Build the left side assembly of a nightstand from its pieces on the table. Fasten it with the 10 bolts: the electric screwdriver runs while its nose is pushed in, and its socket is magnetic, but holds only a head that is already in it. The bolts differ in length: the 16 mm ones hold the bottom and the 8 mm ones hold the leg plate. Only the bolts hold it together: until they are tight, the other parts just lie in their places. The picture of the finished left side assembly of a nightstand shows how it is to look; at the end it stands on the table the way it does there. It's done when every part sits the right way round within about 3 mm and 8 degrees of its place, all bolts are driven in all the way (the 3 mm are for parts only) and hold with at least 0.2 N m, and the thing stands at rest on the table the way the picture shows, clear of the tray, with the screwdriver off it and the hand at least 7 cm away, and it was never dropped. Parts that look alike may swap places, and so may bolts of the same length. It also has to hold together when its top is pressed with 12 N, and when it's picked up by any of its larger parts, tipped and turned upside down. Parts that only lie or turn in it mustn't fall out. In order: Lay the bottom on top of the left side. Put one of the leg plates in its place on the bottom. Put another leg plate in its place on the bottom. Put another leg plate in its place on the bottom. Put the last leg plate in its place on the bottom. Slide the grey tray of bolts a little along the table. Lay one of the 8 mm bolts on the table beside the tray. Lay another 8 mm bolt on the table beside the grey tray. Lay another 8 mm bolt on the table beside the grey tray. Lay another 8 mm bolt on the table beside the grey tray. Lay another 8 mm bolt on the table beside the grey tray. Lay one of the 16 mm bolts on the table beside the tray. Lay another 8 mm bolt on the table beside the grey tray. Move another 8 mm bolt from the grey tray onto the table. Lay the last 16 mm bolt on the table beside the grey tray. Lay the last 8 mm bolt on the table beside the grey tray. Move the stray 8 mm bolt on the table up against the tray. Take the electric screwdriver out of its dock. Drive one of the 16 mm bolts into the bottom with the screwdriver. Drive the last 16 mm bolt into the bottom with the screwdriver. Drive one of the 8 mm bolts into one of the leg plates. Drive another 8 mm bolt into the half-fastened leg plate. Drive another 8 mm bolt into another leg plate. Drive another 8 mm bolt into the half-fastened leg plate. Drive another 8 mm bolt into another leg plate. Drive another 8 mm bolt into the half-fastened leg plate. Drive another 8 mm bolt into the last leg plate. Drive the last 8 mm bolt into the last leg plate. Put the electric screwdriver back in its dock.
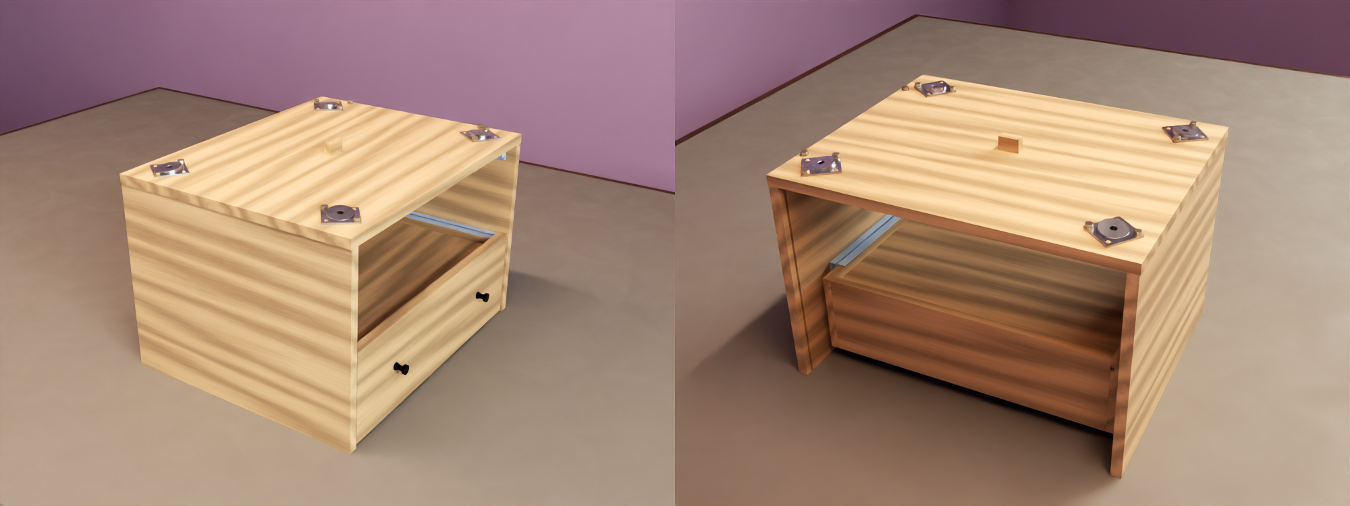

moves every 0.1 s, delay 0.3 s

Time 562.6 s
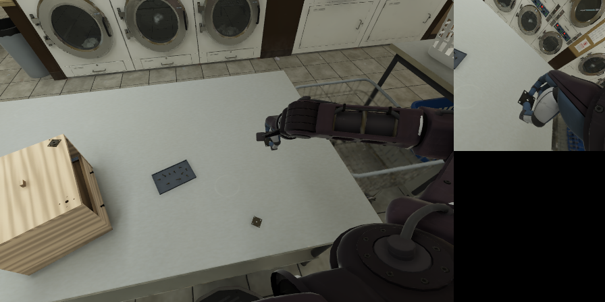C551 R529613351499600500487500599008t514525591i515554591m505538553r492536547l482535543e594556301 E474551

B504537500
B505543500
B506548500
B506551500
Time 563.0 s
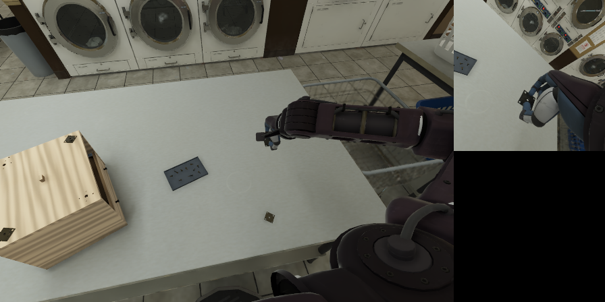C551 R529613351499600500487500599008t514525591i515554591m505538553r492536547l482535543e596556301 E474551

B506555500
B506559500
B507563500
B507566500
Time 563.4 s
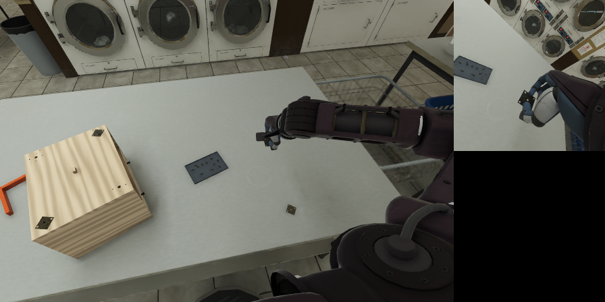C551 R529613351499600500487500599008t514525591i515554591m505538553r492536547l482535543e597556302 E474551

B507567500
B508569500
B508570500
B508572500
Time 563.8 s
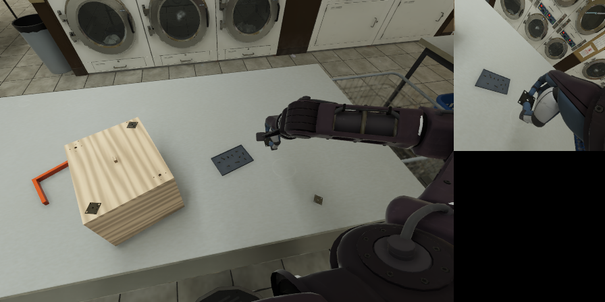C551 R529613351499600500487500599008t514525591i515554591m505538553r492536547l482535543e598556302 E474551

B508573501
B508572501
B508571500
B508570500
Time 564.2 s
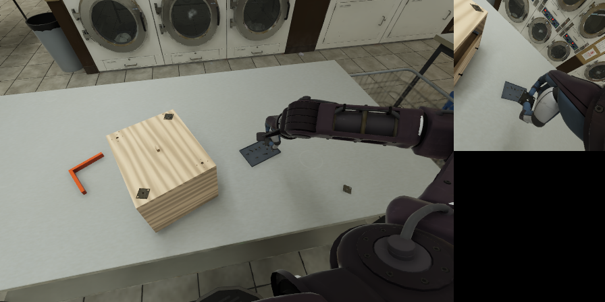C551 R529613351499600500487500599008t514525591i515554591m505538553r492536547l482535543e598556302 E474551

B508569500
B508567500
B507565500
B507562500
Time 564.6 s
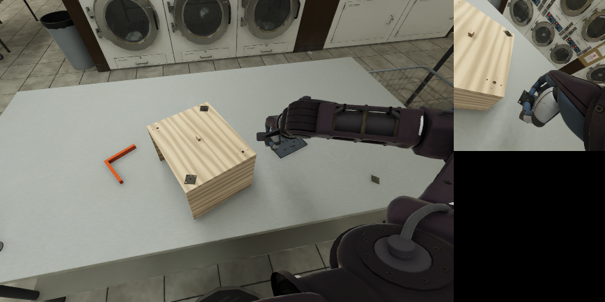C551 R529613351499600500487500599008t514525591i515554591m505538553r492536547l482535543e598556302 E474551

B506558500
B506554500
B506550500
B505546500
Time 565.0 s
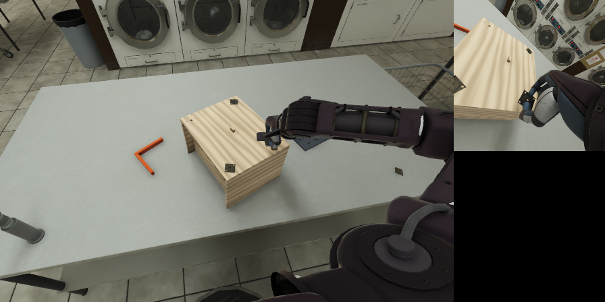C551 R529613351499600500487500599008t514525591i515554591m505538553r492536547l482535543e598556302 E474551

B504541500
B504536500
B504531500
B503525500
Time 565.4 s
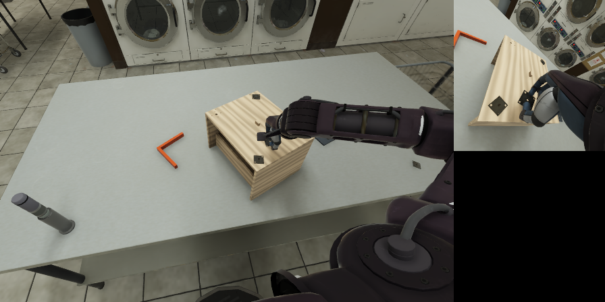C551 R530613351500600500487500599008t514525591i515554591m505538553r492536547l482535543e597556301 E474551

B502519500
B502514500
B501509500
hold
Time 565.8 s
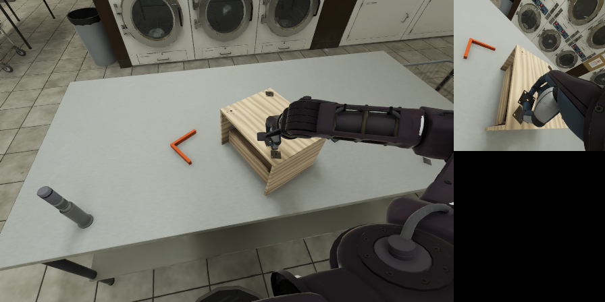C551 R530613351500600500487500599008t514525591i515554591m505538553r492536547l482535543e596556301 E474551

hold
hold
hold
hold
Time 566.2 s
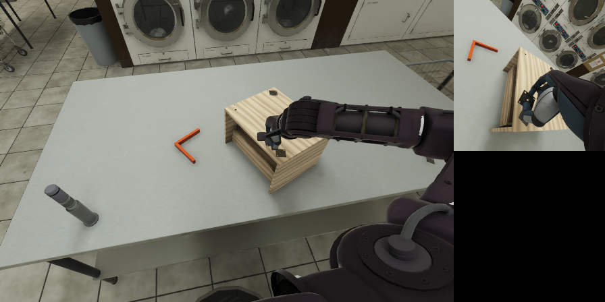C551 R530613351499600500487500599008t514525591i515554591m505538553r492536547l482535543e595556301 E474551

hold
hold
hold
hold
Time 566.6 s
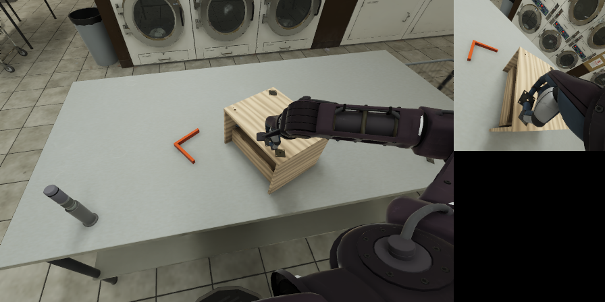C551 R529613351499600500487500599008t514525591i515554591m505538553r492536547l482535543e594556301 E474551

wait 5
Re500495501
hold
Re500492501
hold
Re500492502
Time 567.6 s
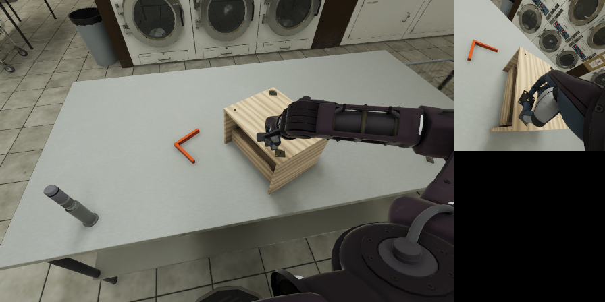C551 R529613351499600500487500599008t514525591i515554591m505538553r492536547l482535543e594556301 E474551

hold
Re500493501
hold
Re499492502
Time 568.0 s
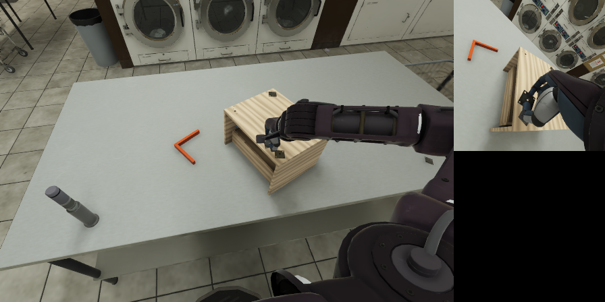C551 R529614351499600500487500599008t514525591i515554591m505538553r492536547l482535543e594554302 E474551

hold
Re499492502
hold
hold
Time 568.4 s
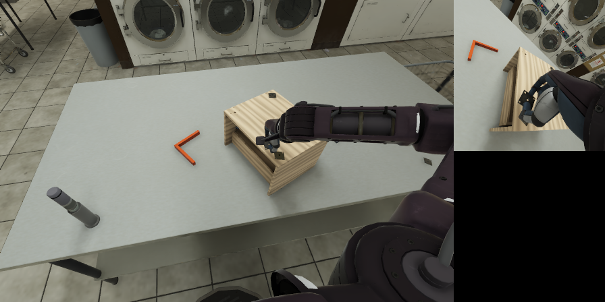C551 R529616351499600500487500599008t514525591i515554591m505538553r492536547l482535543e594554302 E474551

hold
hold
hold
hold
R499500500
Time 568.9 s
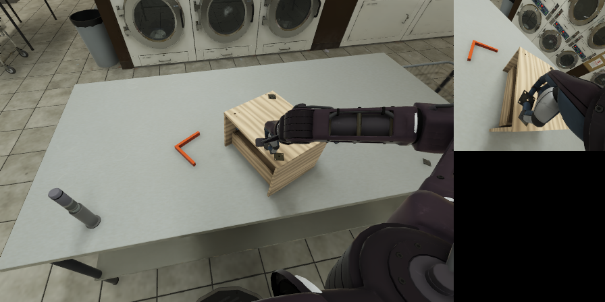C551 R529617351499600500487500599008t514525591i515554591m505538553r492536547l482535543e593553303 E474551

R494501514500504500500
R487504532500509500500
R482505543500512500500
R482505546500512500500
R483505545501512500500
R484505545501512500500e462504526
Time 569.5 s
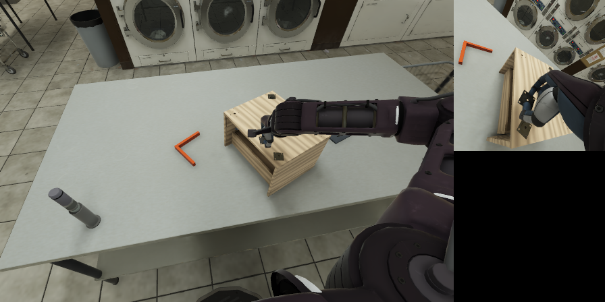C551 R526618360499600500495500600008t514525591i515554591m505538553r492536547l482535543e589554308 E474551

R483505545501512499500
R483504545501512499500
R482505545501513500500
R482505544501513500500
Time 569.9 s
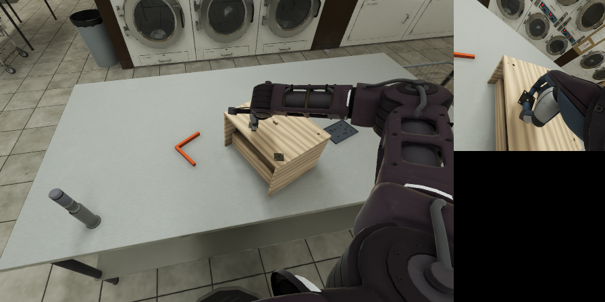C551 R519622379499600499512501599008t514525591i515554591m505538553r492536547l482535543e574557319 E474551

R485508533501509500500
R490511520501506500500
R496509508
hold
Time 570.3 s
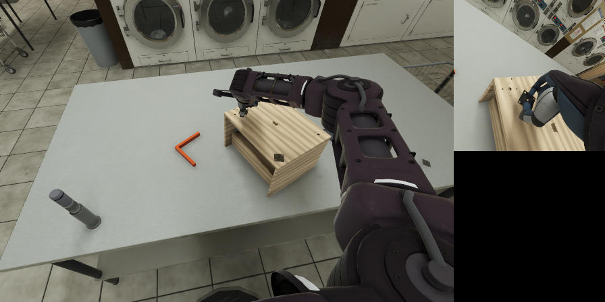C551 R512625398499600499530501595008t514525591i515554591m505538553r492536547l482535543e555561327 E474551

hold
hold
R499499499501500499500
hold
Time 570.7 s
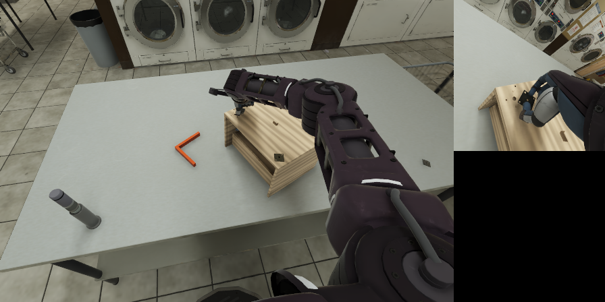C551 R511628401499600500533501594008t514525591i515554591m505538553r492536547l482535543e546564329 E474551

hold
hold
hold
hold
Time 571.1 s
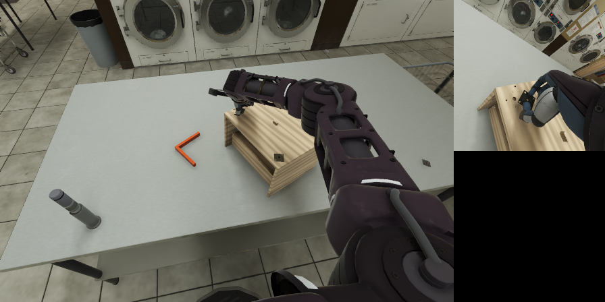C551 R511628402500600500533500594008t514525591i515554591m505538553r492536547l482535543e546564329 E474551

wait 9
R498500499
R494502500500499500500
R490504500500498500500
R488505501501498500500
R490505501501498500500
R494504500
R498503499
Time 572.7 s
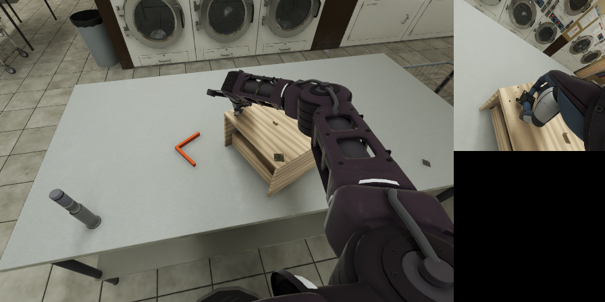C551 R509629402500600500532500595008t514525591i515554591m505538553r492536547l482535543e544565329 E474551

hold
R499500498
hold
hold
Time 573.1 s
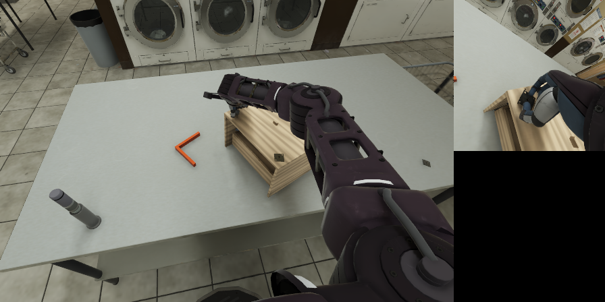C551 R506631403500600501530499595008t514525591i515554591m505538553r492536547l482535543e541566329 E474551

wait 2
R500500499t500507497i501493497
R500501499t500506497i501494497
Rt500505498i501495498
R500501498t500504498i501496498
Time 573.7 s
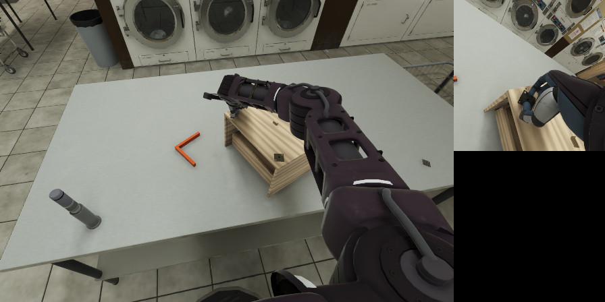C551 R506631403500600501530499595008t514525591i515554591m505538553r492536547l482535543e541566329 E474551

R500501498r500500501
R500501498t500503498i500497498m500500501l500500501
R499501498t500503499m500500502
R499502498i500498499r500500501l500499502
